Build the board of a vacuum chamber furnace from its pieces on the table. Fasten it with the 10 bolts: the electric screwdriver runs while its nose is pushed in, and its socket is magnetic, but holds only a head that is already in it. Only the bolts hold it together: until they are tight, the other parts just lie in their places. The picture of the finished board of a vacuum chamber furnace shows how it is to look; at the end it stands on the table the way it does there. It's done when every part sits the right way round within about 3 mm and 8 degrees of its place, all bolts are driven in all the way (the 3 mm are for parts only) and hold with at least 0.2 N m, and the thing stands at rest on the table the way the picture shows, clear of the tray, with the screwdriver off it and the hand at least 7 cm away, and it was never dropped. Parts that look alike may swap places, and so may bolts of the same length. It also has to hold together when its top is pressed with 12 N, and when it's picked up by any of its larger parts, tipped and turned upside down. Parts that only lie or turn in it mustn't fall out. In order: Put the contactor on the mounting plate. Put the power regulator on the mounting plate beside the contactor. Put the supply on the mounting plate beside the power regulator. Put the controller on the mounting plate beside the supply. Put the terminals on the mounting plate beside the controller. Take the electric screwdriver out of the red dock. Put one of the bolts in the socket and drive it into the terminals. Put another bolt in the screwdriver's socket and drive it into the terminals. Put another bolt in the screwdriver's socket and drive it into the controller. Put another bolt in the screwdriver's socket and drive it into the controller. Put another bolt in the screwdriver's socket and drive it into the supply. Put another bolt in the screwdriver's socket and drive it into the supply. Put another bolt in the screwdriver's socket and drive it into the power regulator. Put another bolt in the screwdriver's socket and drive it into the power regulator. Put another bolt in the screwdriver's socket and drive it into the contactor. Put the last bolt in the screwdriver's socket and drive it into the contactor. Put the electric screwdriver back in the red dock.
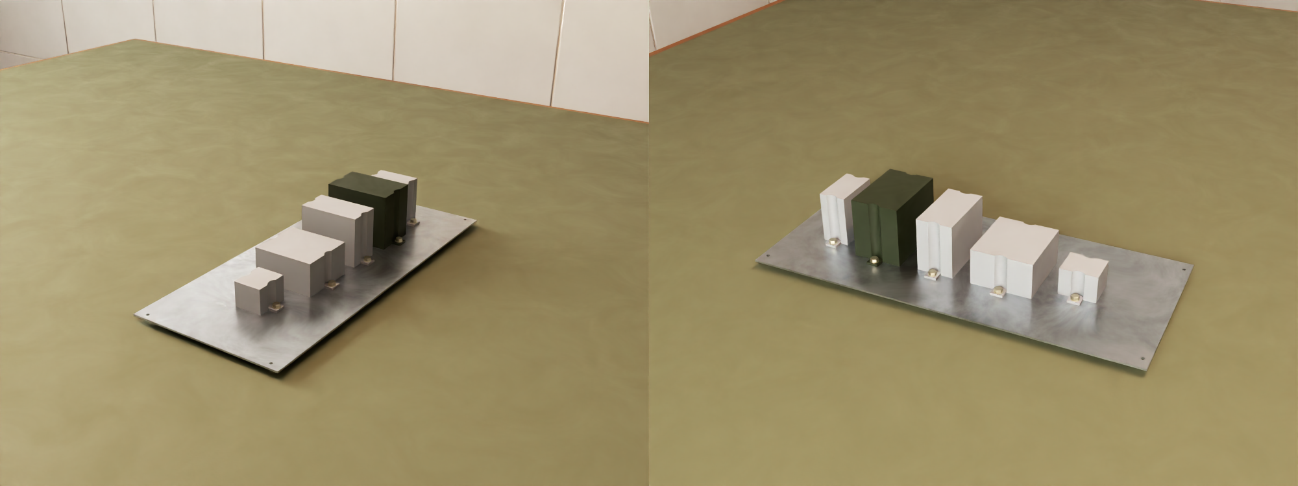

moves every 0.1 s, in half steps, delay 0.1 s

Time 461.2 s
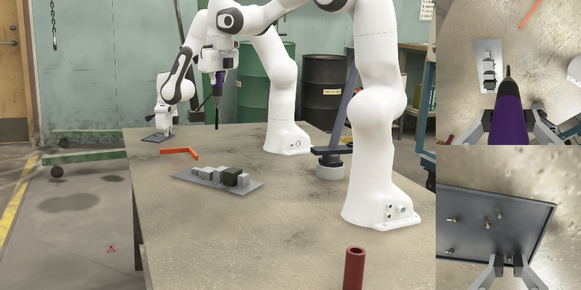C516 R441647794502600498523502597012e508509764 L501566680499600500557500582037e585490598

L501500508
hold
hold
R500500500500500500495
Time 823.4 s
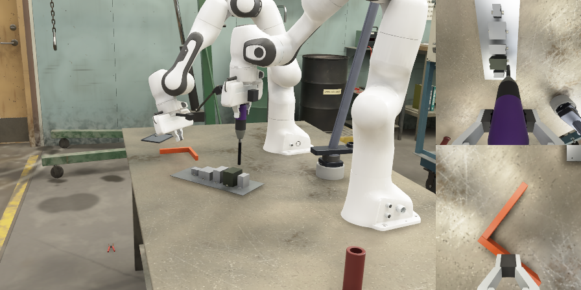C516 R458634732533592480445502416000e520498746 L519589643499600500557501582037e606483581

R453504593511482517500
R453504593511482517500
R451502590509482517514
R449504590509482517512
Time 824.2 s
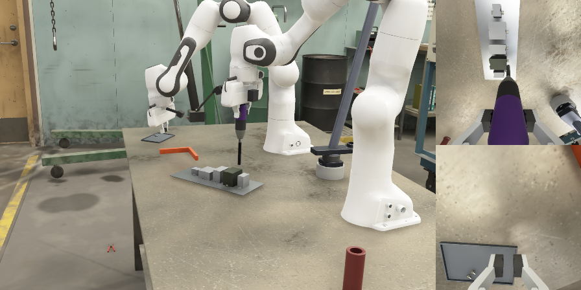C516 R436636775510599499471502404012e512504755 L519589643499600500557501582037e606483581

R451506584505484518500
R458514571503488514500
R470518554503490512500
R482520529
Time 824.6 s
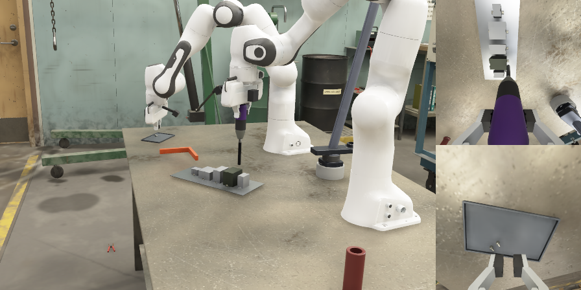C516 R428638789501600502480502402012e508509762 L519589643499600500557501582037e606483581

R491516511502498504500
hold
hold
R500500500
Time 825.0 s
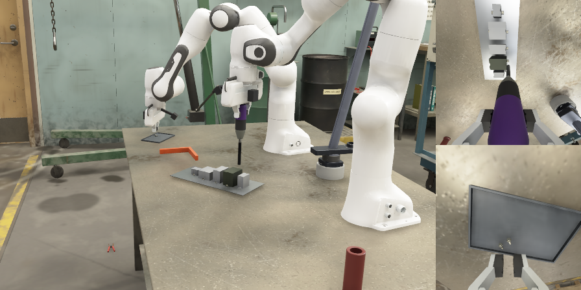C516 R426641792498600503482502402012e507511762 L519589643499600500557501582037e606483581

R500500500
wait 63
R502502500 L497494508
R508508499500496500500 L490484525
R514516497500492500500 L480470545
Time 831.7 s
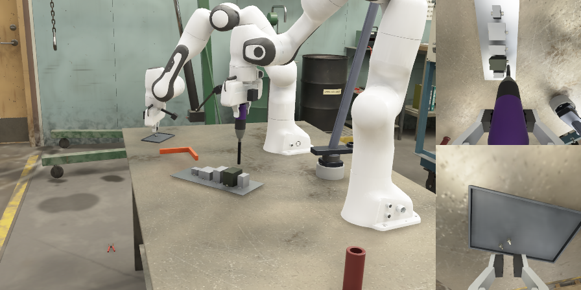C516 R427642792498600503483502401012e507511762 L518588645499600500557501582037e605483582

R516520497500490500500 L469456562
R512518497 L462448573
R506514498498496500500 L458444579
R502510500 L456444581
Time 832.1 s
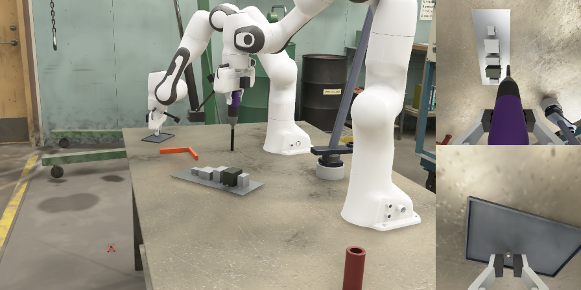C516 R430646791498600502489502401012e506512764 L510576662499600499557501582037e597485587

R500508502500500500500 L456444579
R500508500 L460450575
R500506500 L467458568504502502500
R500504500 L476474552
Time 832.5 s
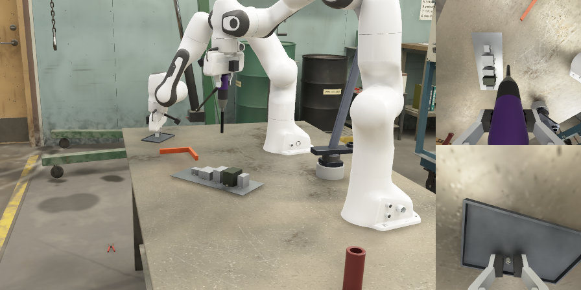C516 R430647792498600502489502401012e505513764 L502566678499600501557500582037e587489595

L485488533502500500500
L493500517
hold
R502500500
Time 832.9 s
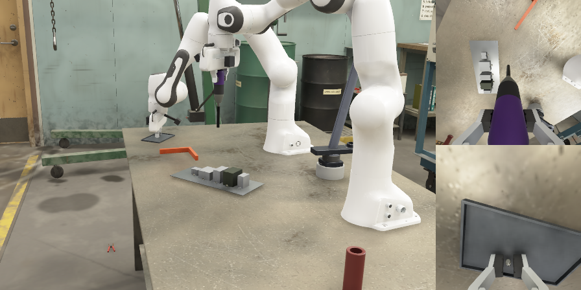C516 R430647791498600502489502401012e505513764 L500566681499600501557500582037e583490597

R502500500500500500495
R500500500
hold
hold
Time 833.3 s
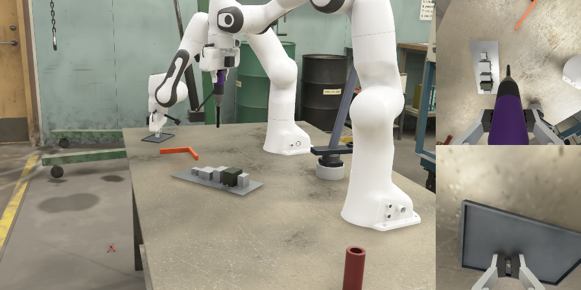C516 R430647791498600502489502401006e505513764 L500566681499600501557500582037e584490597

hold
R500500496
R501500492
R503500488
R503498488
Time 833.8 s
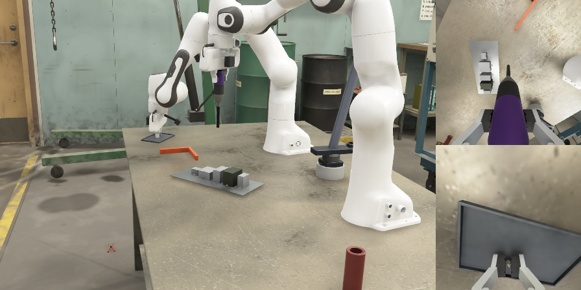C516 R430647790498600502489502401007e505512763 L500566681499600501557500582037e584490597

R503498492
R500500496500500500506
hold
hold
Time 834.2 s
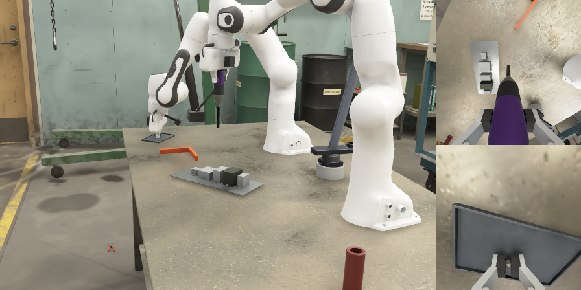C516 R430647789498600502489502401012e505512763 L500566681499600501557500582037e584490597

hold
hold
R496500500
R492500499
R488500499
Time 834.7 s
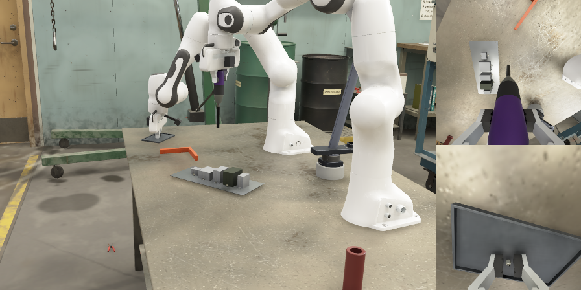C516 R430647789498600502488502401013e505513763 L500566681499600501557500582037e584490597

R486500501
R484500501
R486500501
R488500501
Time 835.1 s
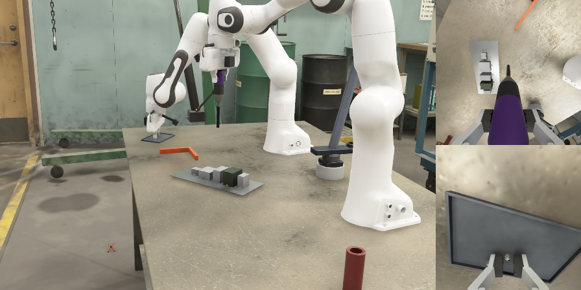C516 R426647789498600502488502401013e504514763 L500566681499600501557500582037e584490597

R494502502
hold
hold
hold
hold
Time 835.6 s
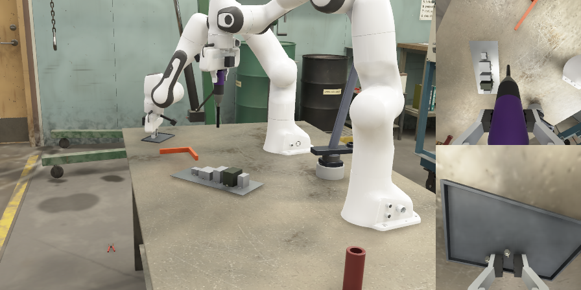C516 R426647789498600502489502401012e503515763 L500566681499600501557500582037e584490597

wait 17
R500500500500500500494
hold
hold
R500500500500500500497
hold
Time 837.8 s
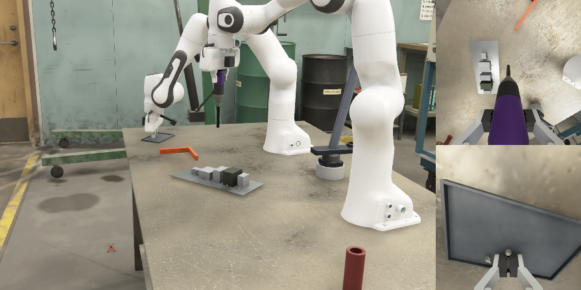C516 R426647789498600502489502401002e503514763 L500566681499600501557500582037e584490597

R500500500500500500504
hold
hold
hold
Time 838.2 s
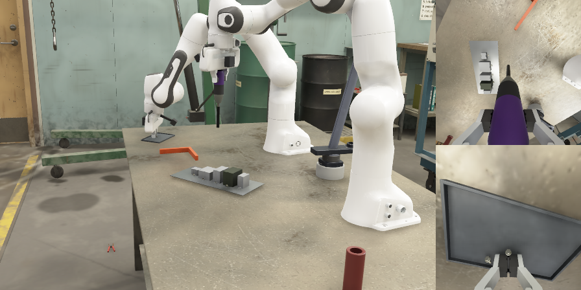C516 R426647789498600502489502401003e503515763 L500566681499600501557500582037e584490597

hold
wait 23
R500494500
R500486500
R507476491500504496500
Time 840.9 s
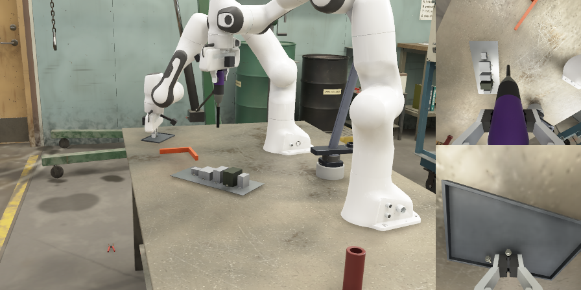C516 R426646789498600502489502401003e504514763 L500566681499600501557500582037e584490597

R518472475499508488500
R528472454495512482500
R543478435494518471500
R554480420493522465500
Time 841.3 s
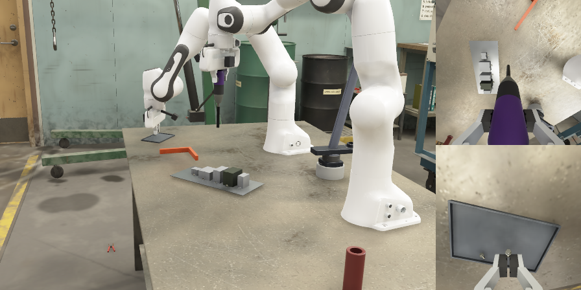C516 R433640778515599498477502403003e508509758 L500566681499600501557500582037e584490597

R563478413489524463500
R565476413487526463500
R563478411485526461500
R563480409483526463500
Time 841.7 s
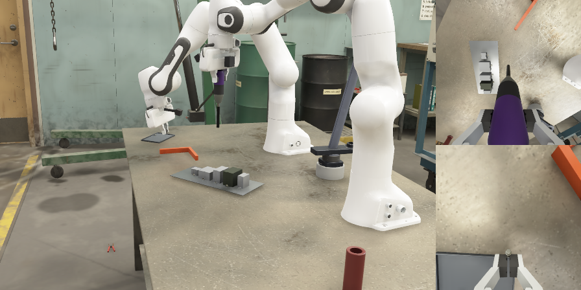C516 R447635759538591484459501409003e511505753 L500566681499600501557500582037e584490597

R563482409481524462500
R561480411481524464500
R559478410479526464500
R559476410477526466500
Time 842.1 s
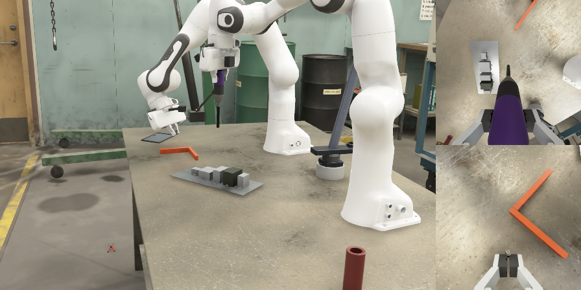C516 R458631742553578466445501417003e513503752 L500566681499600501557500582037e584490597

R563480411474524468500
R561480411472526470500
R561480413470526470500
R559480414470526472500
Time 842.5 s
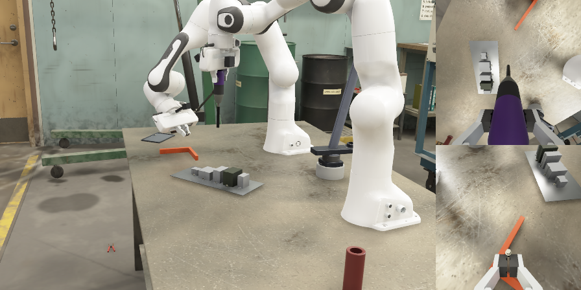C516 R471627722559556442430500428003e514502752 L500566681499600501557500582037e584490597

R561480415468526471500
R563478413468526473500
R563478413466526475500
R561476413466526477500
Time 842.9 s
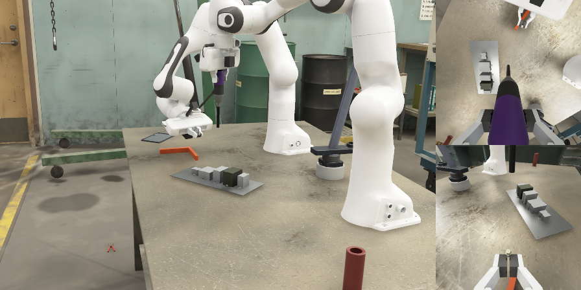C516 R485622704555529422418500443003e514502752 L500566681499600501557500582037e584490597

R561476415466526479500
R556478420469522484500
R548486432475518486500
R536490447483512491500
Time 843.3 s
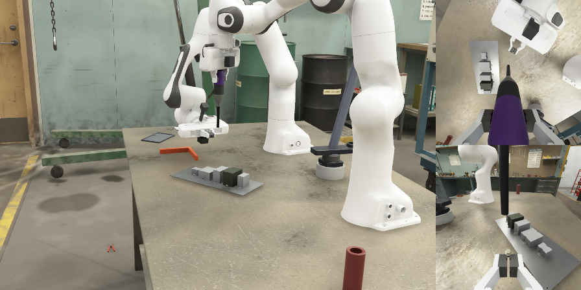C516 R496618686543504410410500457003e512503750 L500566681499600501557500582037e584490597

R523494462492506495500
R514496477496502498500
hold
hold
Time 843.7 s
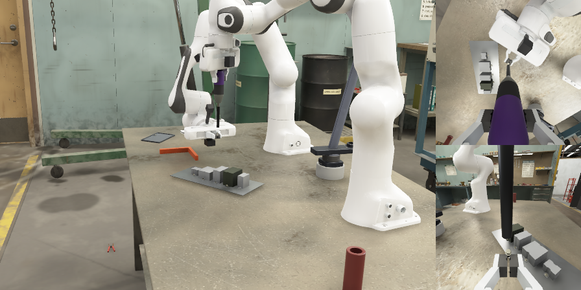C516 R500617681541500409409500459003e512504749 L500566681499600501557500582037e584490597

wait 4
R500500498
hold
R500500500
hold
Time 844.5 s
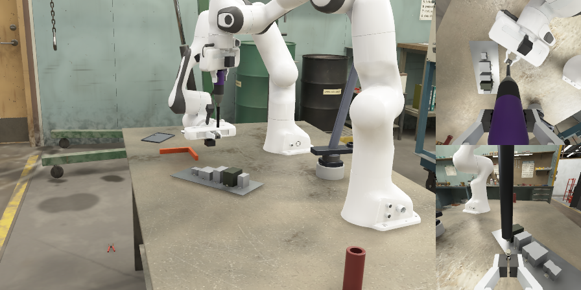C516 R500617681541500409409500459003e512504749 L500566681499600501557500582037e584490597

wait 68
L498502498
L496508498
L496514498
L496516498
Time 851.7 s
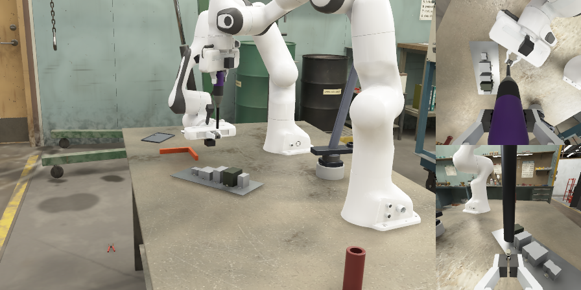C516 R500617681541500409409500459003e512504749 L500568681499600501557500582037e583491597

L496516498
L498512498
L500508500
L500508500
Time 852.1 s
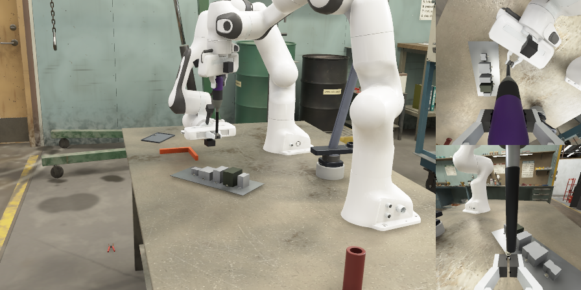C516 R500617681541500409409500459003e512504749 L499571680499600501557500582037e582491597

L500508500
L500506500
L500504498
L500504496
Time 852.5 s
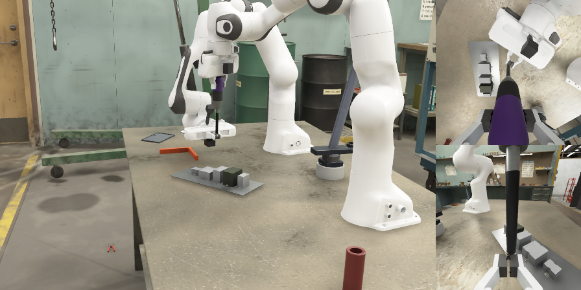C516 R500617681541500409409500459003e512504749 L499572680499600501557500582037e582491598

hold
L502502496
L502498498
L500494500
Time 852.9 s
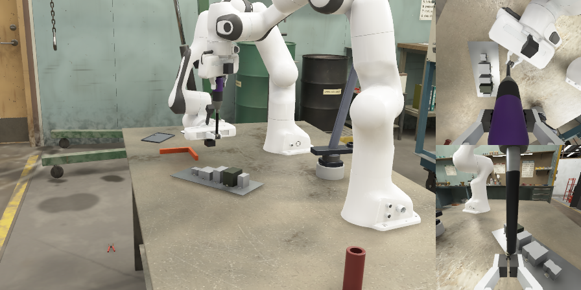C516 R500617681541500409409500459003e512504749 L500571680499600501557499582037e583491597

L502488502
L504482504
L504480506
R500500500 L502484504
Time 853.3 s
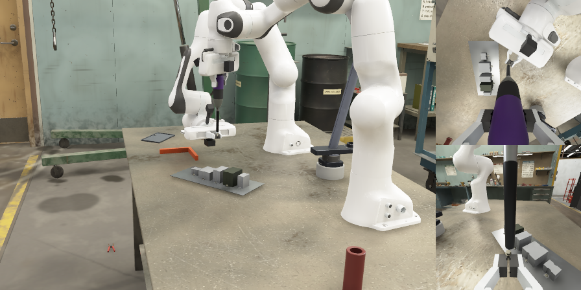C516 R500617681541500409409500459003e512504749 L500569680499600501557500582037e583491597

L500490504
L500494502
hold
hold
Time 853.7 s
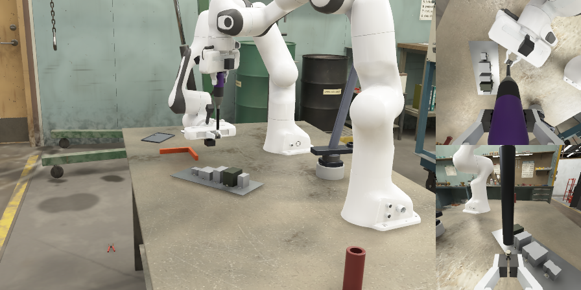C516 R500617681541500409409500459003e512504749 L500568681499600501557500582037e583491597

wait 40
L500500500
L500506500
L500512502
L500512502
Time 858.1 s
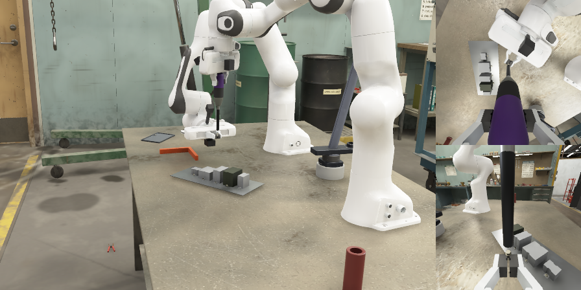C516 R500617681541500409409500459003e512504749 L500570681499600501557500582037e583491597

L500510500
L502508500
L502508500
L502508498
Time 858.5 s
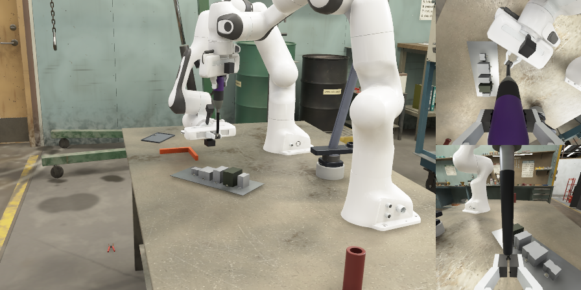C516 R500617681541500409409500459003e512504749 L500571681499600501557500582037e582491598

L500512498
L500512498
L500510498
hold
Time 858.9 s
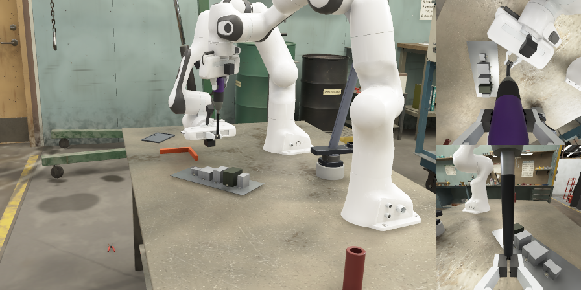C516 R500617681541500409409500459003e512504749 L500572681499600501557500582037e582491598

hold
hold
hold
L500500500
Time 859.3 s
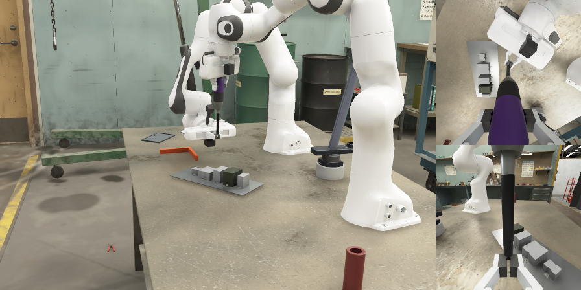C516 R500617681541500409409500459003e512504749 L500572681499600501557500582037e582491598

L500496500
hold
hold
hold
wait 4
